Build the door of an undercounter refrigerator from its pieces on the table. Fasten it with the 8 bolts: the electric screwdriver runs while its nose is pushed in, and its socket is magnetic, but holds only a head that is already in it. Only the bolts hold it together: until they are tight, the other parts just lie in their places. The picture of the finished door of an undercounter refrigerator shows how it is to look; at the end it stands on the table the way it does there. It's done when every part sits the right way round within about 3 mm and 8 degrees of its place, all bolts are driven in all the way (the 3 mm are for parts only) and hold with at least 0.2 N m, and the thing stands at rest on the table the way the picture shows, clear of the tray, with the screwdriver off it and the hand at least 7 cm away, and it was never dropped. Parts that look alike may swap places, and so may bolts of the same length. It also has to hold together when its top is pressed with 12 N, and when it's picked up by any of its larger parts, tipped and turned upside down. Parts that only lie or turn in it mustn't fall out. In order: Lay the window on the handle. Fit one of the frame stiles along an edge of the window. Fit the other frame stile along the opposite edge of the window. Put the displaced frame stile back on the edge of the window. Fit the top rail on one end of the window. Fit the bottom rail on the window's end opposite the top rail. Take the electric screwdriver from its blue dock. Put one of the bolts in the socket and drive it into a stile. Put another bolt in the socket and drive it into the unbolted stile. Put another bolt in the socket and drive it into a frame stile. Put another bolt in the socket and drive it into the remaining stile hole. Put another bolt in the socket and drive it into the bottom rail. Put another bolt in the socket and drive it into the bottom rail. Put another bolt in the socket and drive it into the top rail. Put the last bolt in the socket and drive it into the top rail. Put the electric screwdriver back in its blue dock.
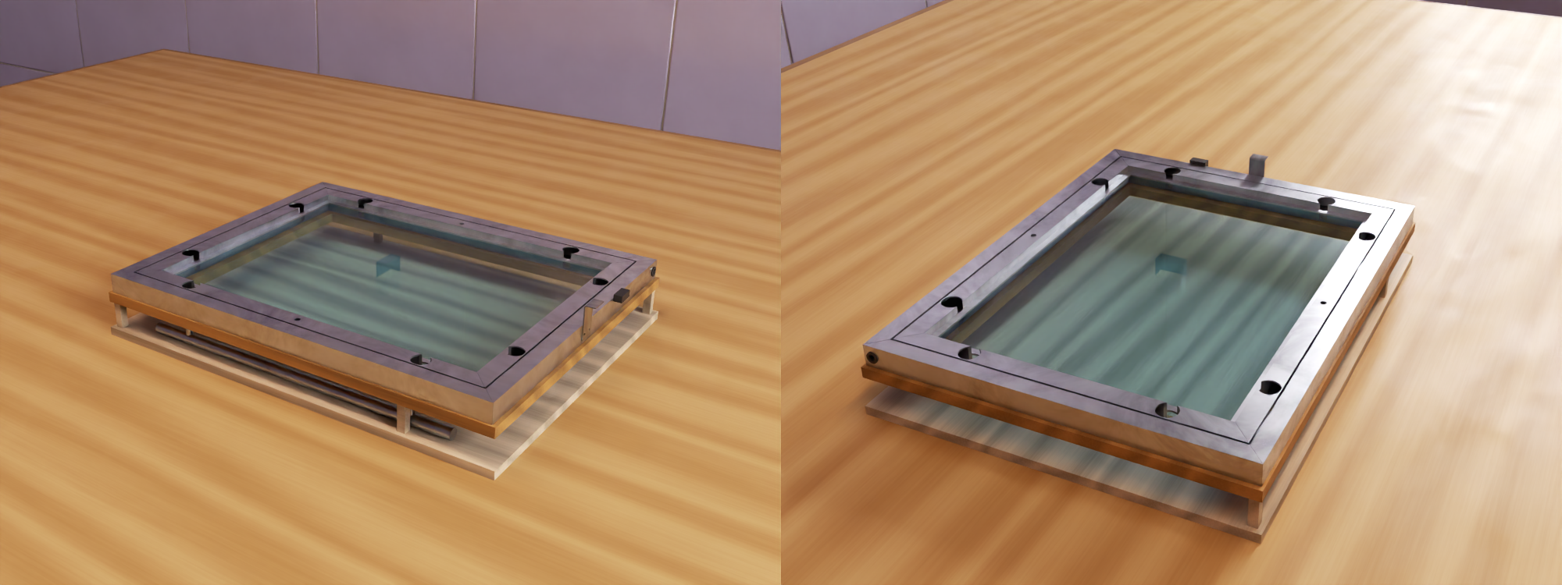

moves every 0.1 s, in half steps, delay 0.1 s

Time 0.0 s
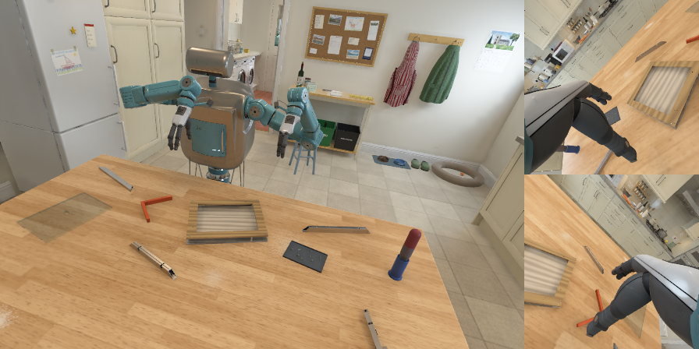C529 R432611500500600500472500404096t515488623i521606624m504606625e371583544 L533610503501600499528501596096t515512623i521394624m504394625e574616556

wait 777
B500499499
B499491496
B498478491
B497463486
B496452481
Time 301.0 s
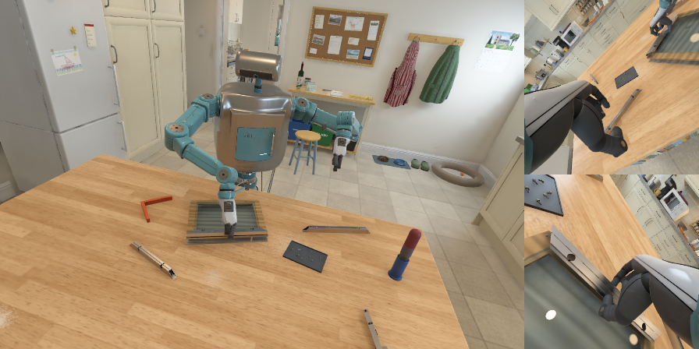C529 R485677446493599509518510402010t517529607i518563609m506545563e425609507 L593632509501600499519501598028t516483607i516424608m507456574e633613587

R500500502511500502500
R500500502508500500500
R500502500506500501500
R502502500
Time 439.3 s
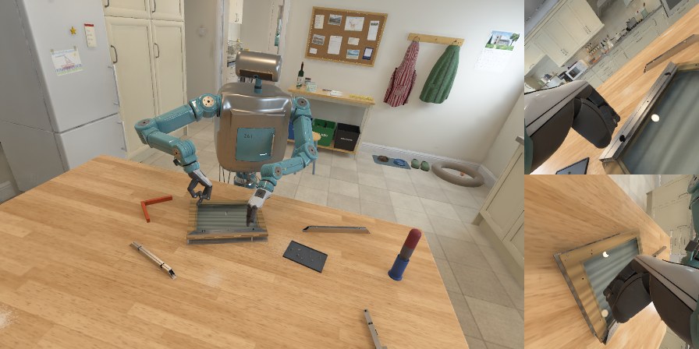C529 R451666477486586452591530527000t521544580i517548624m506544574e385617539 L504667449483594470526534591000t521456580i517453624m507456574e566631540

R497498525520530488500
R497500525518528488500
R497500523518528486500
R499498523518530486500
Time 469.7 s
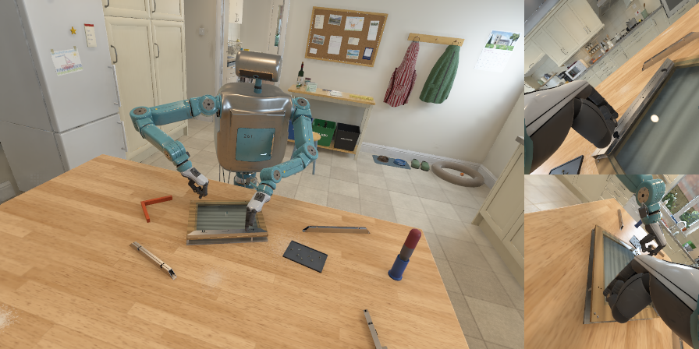C529 R450668494500600500593500464000t521544580i517548624m506544574e376608549 L503668449482593469525534590000t521456580i516443627m507456574e568630539

R500470500 L500468500i501509498e514472489
R502478500 L500480500
L500490500i500501500
hold
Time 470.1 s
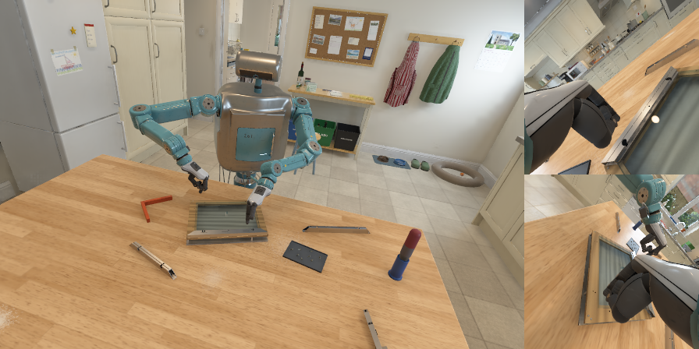C529 R450663494500600500593500464000t521544580i517548624m506544574e376606550 L503663449482594470525534590000t521456580i517452625m507456574e569626537

hold
R500500500
hold
L500500500
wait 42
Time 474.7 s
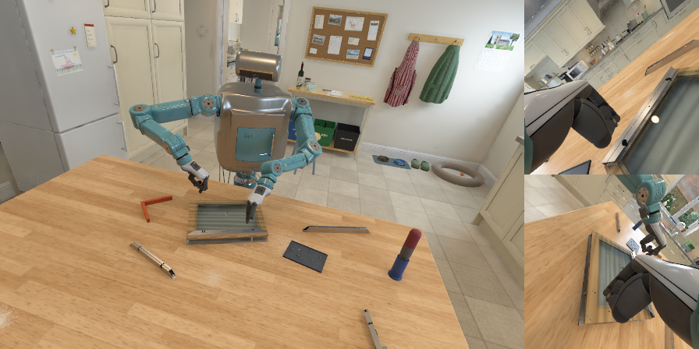C529 R450663494500600500593500464000t521544580i517548624m506544574e376606550 L503663449482594470525534590000t521456580i517453624m507456574e569626537

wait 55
Lt500500503i499495502m499500501
Lt499503520i499483504m499499513
Lt497521539i500464504m498487534
Lt495545540i503453500m499457547
Lt496549525i505463498m501446537
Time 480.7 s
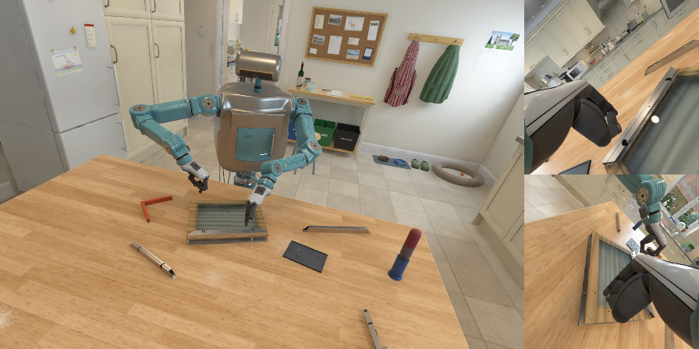C529 R450663494500600500593500464000t521544580i517548624m506544574e376606550 L503663449482594470525534590045t517483623i518412628m504434618e569626537

Lt497538507i506475496m502452518
Lt499519498i505488497m502473502
Lt499508498m501487499
hold
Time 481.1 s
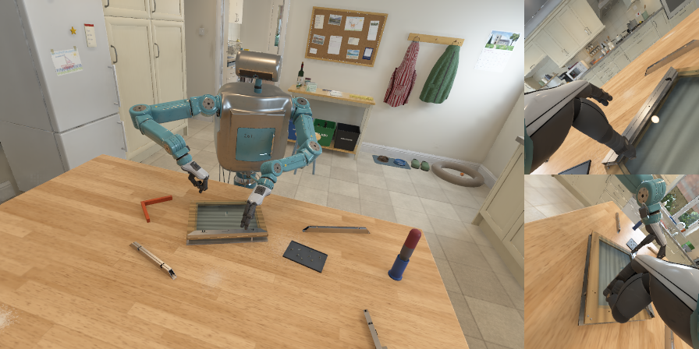C529 R450663494500600500593500464000t521544580i517548624m506544574e376606550 L503663449482594470525534590096t515511624i523395625m507396625e569626537

hold
hold
E501500
E516509
E544523
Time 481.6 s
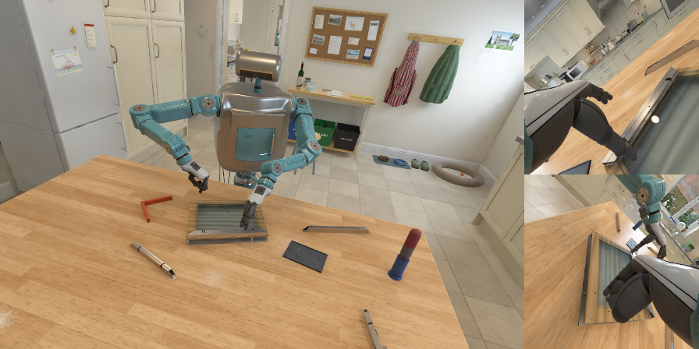C529 R450663494500600500593500464000t521544580i517548624m506544574e376606550 L503663449482594470525534590096t515512623i524395625m507393625e569626537

E572538
E584545
E573539
E546525
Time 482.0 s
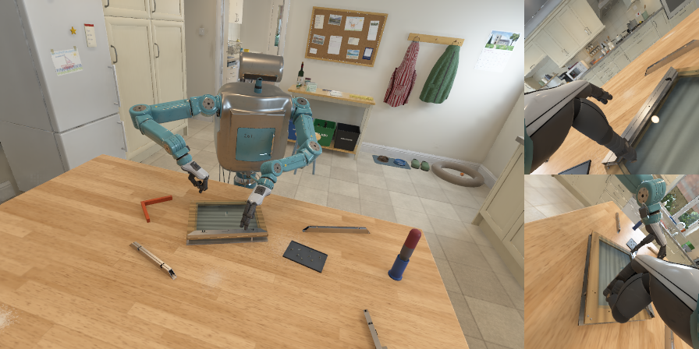C529 R450663494500600500593500464000t521544580i517548624m506544574e376606550 L503663449482594470525534590096t515512623i524395625m507393625e569626537

hold
hold
hold
hold
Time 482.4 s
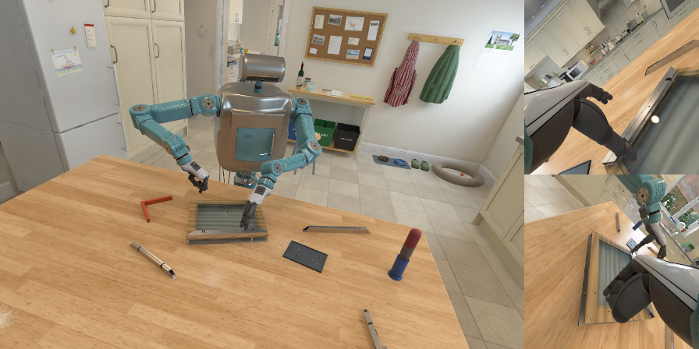C529 R450663494500600500593500464000t521544580i517548624m506544574e376606550 L503663449482594470525534590096t515512623i524395625m507393625e569626537

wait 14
R506498499500500498500
R516492499500498492500
R529484500497496485500
R541474498495496476500
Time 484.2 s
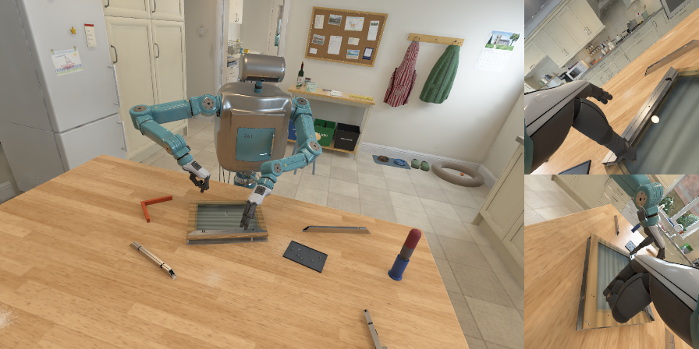C529 R455660494507600499594493466000t521544580i517548624m506544574e376607549 L503663449482594470525534590096t515512623i524395625m507393625e569626537

R554464497494496470500e503504495
R564454495493496464500
R569442492493498456500
R572430487492500451500e506512489
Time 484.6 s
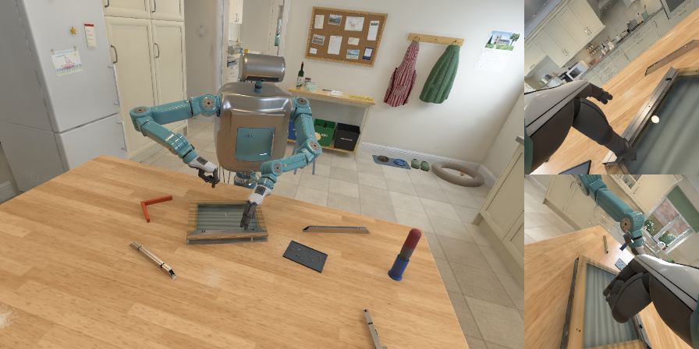C529 R468651493531595495590469469000t521544580i517548624m506544574e377609548 L503663449482594470525534590096t515512623i524395625m507393625e569626537

R570418480491504447500
R565406473489510445500e509514488
R556402467492518443500e511514486
R544400458493524443500e512516484
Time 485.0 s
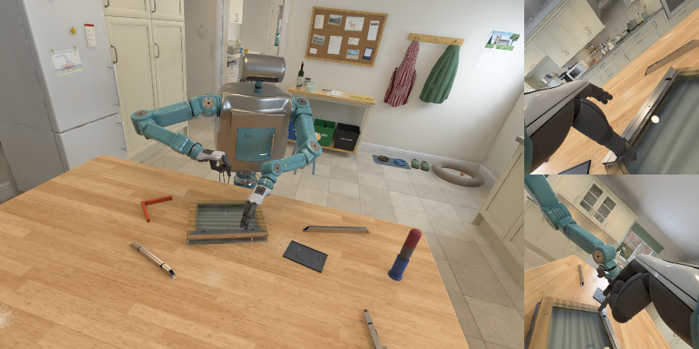C529 R483631487564575486569435467000t521544580i517548624m506544574e379611545 L503663449482594470525534590096t515512623i524395625m507393625e569626537

R531404449497530446500
R517414440502536451500
R506430434509540459500e518518481
R494452431517544467500e519516479
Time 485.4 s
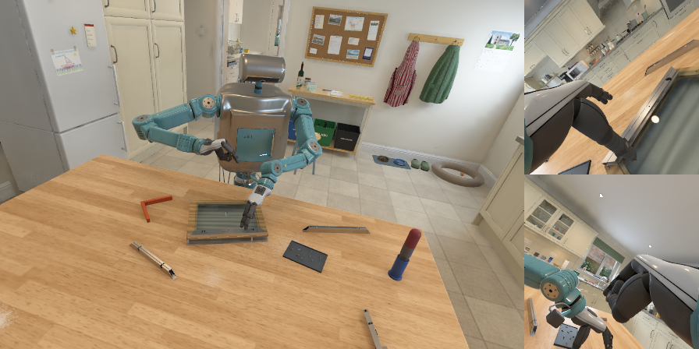C529 R487612474581550468532418453000t521544580i517548624m506544574e382615541 L503663449482594470525534590096t515512623i524395625m507393625e570626537

R489480434527544477500e521520480
R488510442535542487500e521522480
R489532455541538498500e523518480
R492552472545530508500e523516480
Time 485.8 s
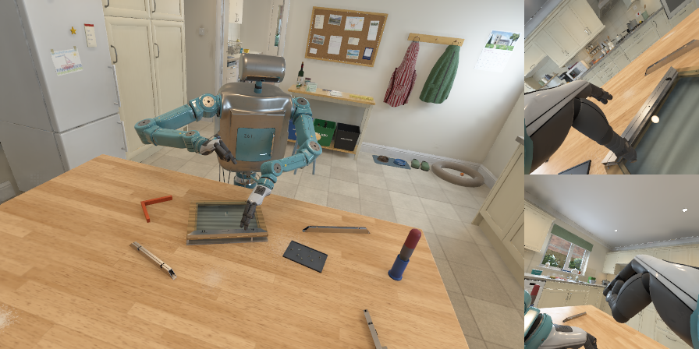C529 R485612461574551456506430429000t521544580i517548624m506544574e387619537 L503663449482594470525534590096t515512623i524395625m507393625e569626537

R492558488545522518500e521512480
R486554497540516531500e519508477
R474542505534508544500e517502479
R463532511526500550500e513500484
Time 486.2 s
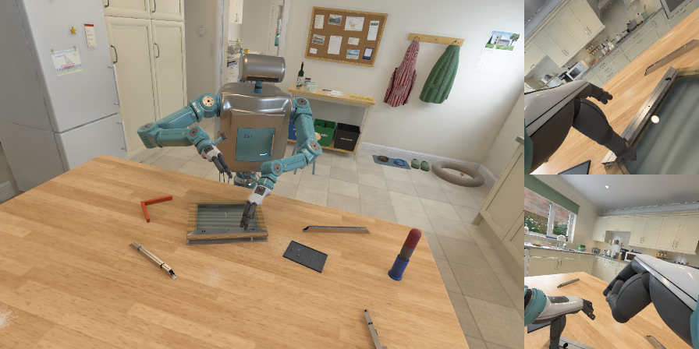C529 R481624460556576466507455411000t521544580i517548624m506544574e391621532 L503663449482594470525534590096t515512623i524395625m507393625e569626537

R458524516520492551500e513502488
R459518522516484548500e510504490
R462516527517478546500e510504490
R465512531516474540500e510502490
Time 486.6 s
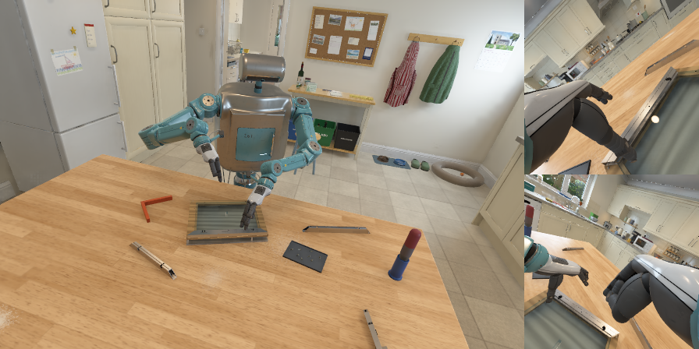C529 R471629465528594482530473408000t521544580i517548624m506544574e393621530 L503663449482594470525534590096t515512623i524395625m507393625e569626537

R470506535515472536500e508502491
R474504535514472530500e508502491
R477502532511472525500e508500493
R480500528510474520500e505502495
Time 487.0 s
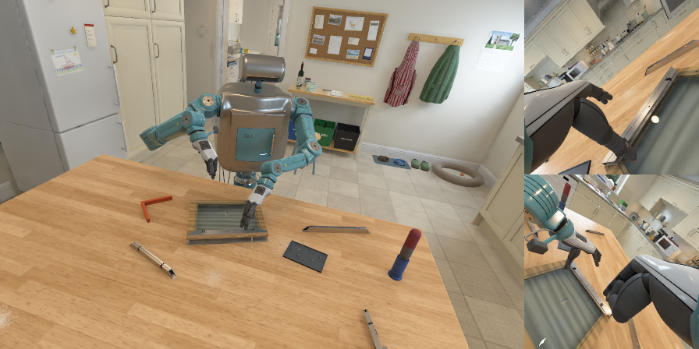C529 R464630474507600495554492416000t521544580i517548624m506544574e394622529 L503663449482594470525534590096t515512623i524395625m507393625e569626537

R485500523509480516500
R490500518506486511500e505500497
R494500511503490507500
R497500505
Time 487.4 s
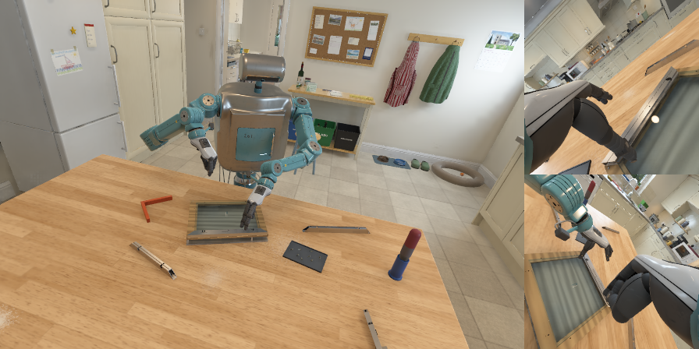C529 R462630477500600499563499422000t521544580i517548624m506544574e395622529 L503663449482594470525534590096t515512623i524395625m507393625e569626537

hold
hold
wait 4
Lt500499500i500501500m500501500
L510500502t500494501i500507501m500507500
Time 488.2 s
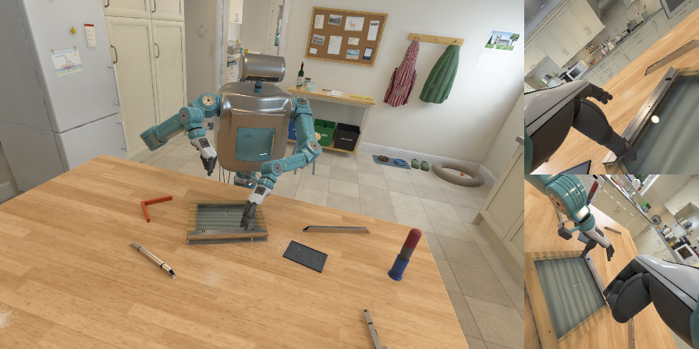C529 R462630477500600499562499422000t521544580i517548624m506544574e395622529 L503663449482594470525534590096t515512623i524396625m507394625e569626537

L522502503502498500500t500489501i500512500m500512500
L542504507504496499500t500485501i500508499m500512500
L557504510507494497500t500487500i500505498m500512500
L577506512507494497500t500488500i500506499m500512500e561498511
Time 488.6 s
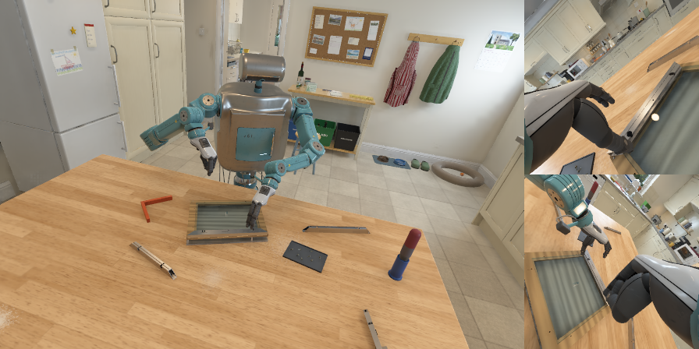C529 R462630477500600499562499422000t521544580i517548624m506544574e395622529 L511664451483594472523532592075t515497624i523408625m507407625e576626539

L588508517509492496500t500487500i500511500m500512500
L596508518509490496500t500486500i500513500m500512500
L600508519509490496500t500488500i500512500m500512500
L600510521509490496500t500491500i500512500m500512500e568492527
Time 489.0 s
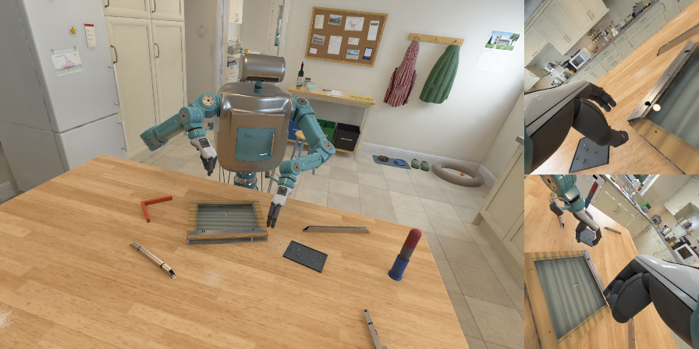C529 R462630477500600499562499422000t521544580i517548624m506544574e395622529 L534666455488597477517525595042t515481624i523423625m507424625e590626543

L597510523511490496500t500502500i500501500m500501500
L597510523511490496500t500496499i500503499m500502499
L598510521509492496500t501488497i500505499m500505498
L598508519509492496500t501481496i499510499m499510498
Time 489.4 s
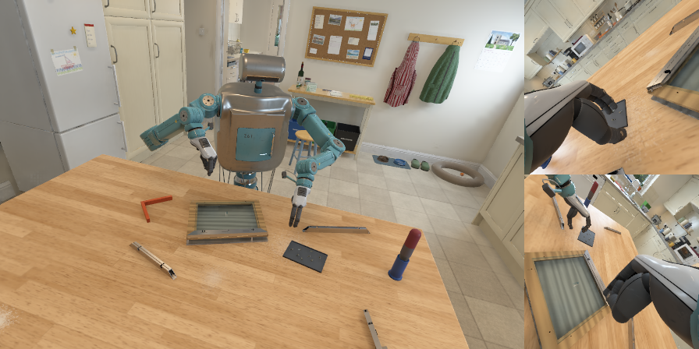C529 R462630477500600499562499422000t521544580i517548624m506544574e395622529 L552668460492598482512519597034t515477624i523427625m507428624e603625550

L599508517509490498500
L599508517509490498500t501489498i500507499m500506499
L600508519509490496500t500495499i500505499m500505499e542480531
L602506519509490496500t499512504i501497501m501496502
